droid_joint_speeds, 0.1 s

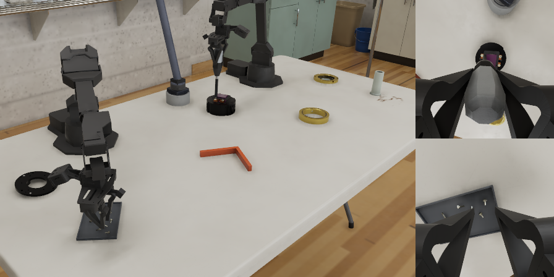R joints -26 38 67 0 75 116, 526 -701 41, -1 0 -100, 61 -79 -1, 30. L joints 74 15 73 0 90 -80, 179 44 209, 0 -3 -100, -44 90 -3, 33. Camera 1310 -1138 703, -63 63 -45, 70 71 2

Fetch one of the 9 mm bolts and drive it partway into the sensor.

[0.00, 0.00, 0.00, 0.00, 0.00, 0.00, 0.54, 0.00, -0.02, 0.03, 0.00, -0.03, 0.00, 0.57]
